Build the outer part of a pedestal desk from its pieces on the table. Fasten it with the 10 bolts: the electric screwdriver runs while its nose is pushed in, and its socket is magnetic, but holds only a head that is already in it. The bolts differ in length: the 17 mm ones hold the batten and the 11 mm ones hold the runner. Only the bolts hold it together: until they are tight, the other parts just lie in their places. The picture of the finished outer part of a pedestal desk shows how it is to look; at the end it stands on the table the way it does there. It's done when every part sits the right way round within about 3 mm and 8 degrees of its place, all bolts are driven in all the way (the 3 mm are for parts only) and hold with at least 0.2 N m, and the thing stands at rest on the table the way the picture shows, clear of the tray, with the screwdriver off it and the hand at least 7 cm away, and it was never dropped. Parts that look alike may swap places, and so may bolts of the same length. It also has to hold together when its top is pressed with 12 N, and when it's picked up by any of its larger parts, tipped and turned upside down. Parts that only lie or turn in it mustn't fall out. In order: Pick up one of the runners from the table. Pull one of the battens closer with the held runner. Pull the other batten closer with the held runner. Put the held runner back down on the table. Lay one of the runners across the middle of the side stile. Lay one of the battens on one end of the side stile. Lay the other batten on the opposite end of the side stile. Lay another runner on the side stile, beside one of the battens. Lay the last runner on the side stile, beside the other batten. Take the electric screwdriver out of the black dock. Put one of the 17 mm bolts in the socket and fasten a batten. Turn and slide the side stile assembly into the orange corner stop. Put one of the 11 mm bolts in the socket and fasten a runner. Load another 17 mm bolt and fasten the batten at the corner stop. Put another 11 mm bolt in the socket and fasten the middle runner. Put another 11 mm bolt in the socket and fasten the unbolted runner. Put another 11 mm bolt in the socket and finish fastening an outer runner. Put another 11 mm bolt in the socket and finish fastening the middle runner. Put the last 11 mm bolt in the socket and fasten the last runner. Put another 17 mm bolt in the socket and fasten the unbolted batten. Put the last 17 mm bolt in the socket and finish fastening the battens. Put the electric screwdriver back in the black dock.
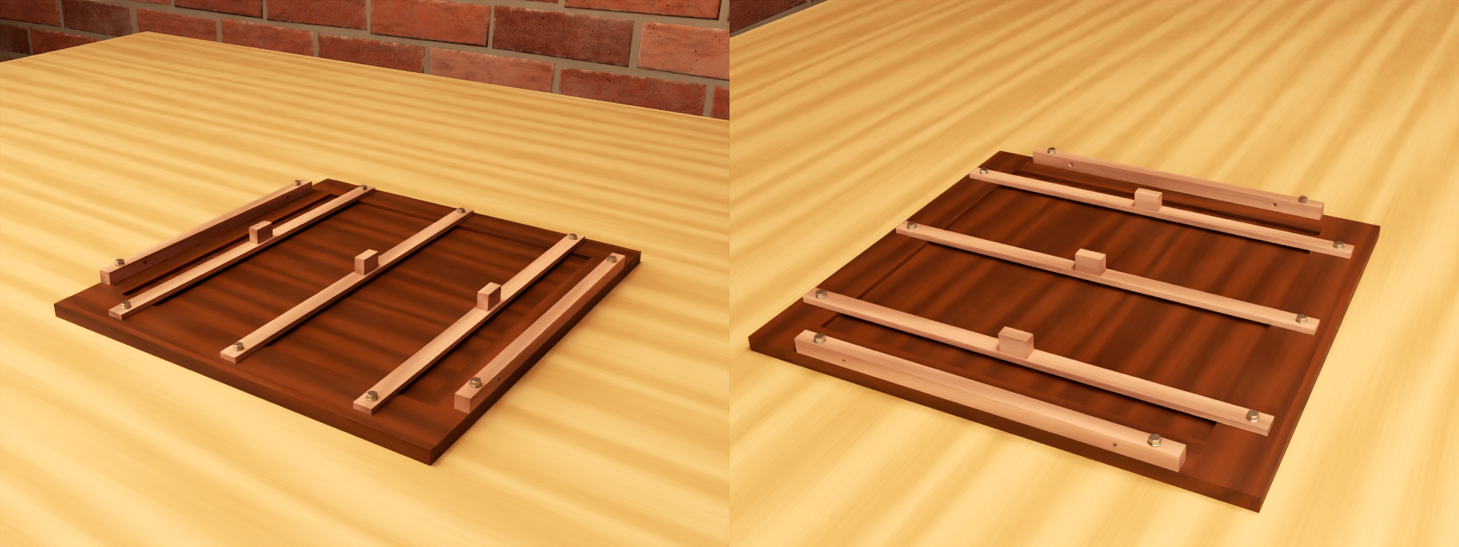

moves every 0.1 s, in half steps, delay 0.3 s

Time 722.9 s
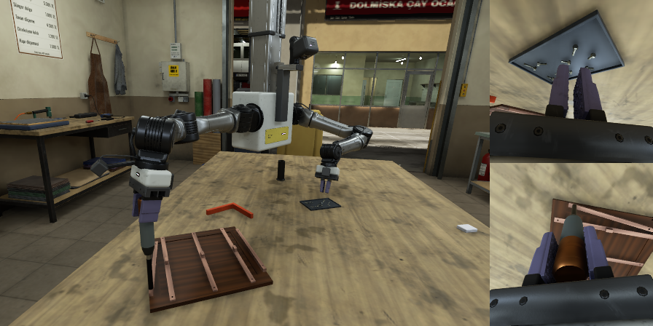C515 R446567389485598486436501576030e449529477 L590605540483593466589500454010e654554614

Re503516500
Le500500500
R500500500
hold
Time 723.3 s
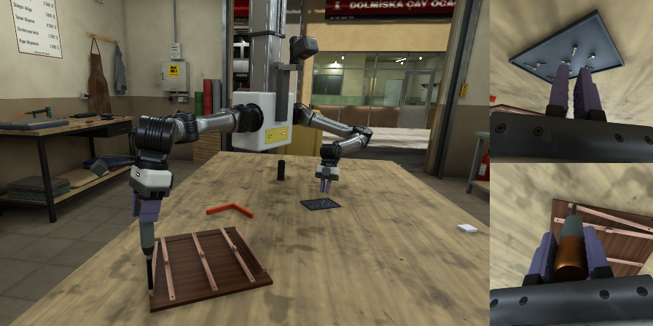C515 R446567389485598486435501576030e450530477 L590605539483592466589499454010e654554614

hold
hold
R499502501
hold
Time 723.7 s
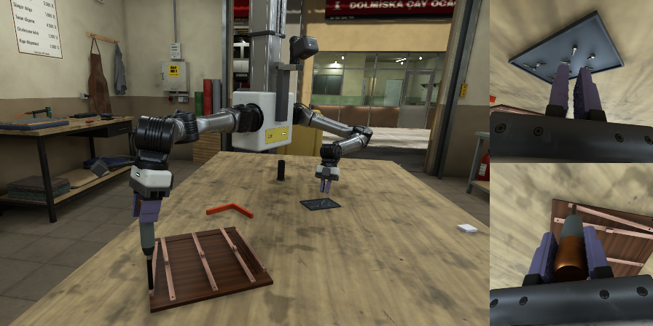C515 R446567389485598486435501576030e450529477 L590605539483593466589500454010e654554614

hold
R500500500
hold
R500502500
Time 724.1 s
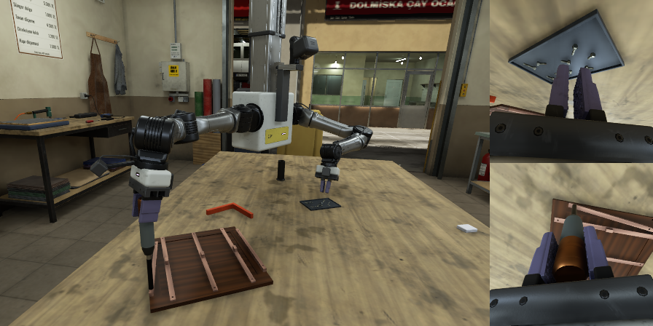C515 R446567389485598486436501576030e449529477 L590605539483592466589500454010e654554614

hold
hold
R499500501
hold
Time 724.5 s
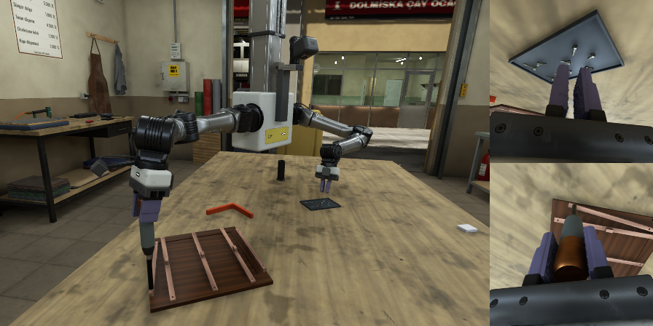C515 R446567389485598486435501576030e450529477 L590605539483592466589500454010e654554614

R499502501
hold
hold
R500500500
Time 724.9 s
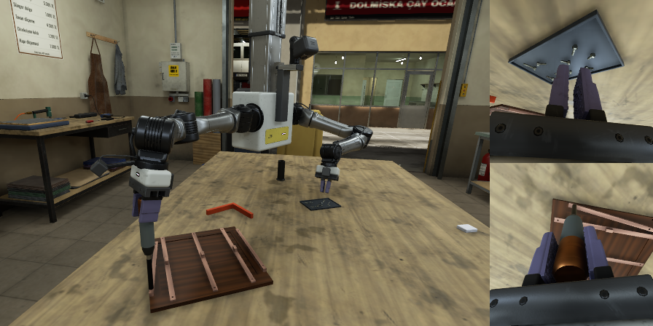C515 R446567389485598486436501576030e449529477 L590605540483593466589500454010e654554614

R500502500
hold
hold
hold
hold
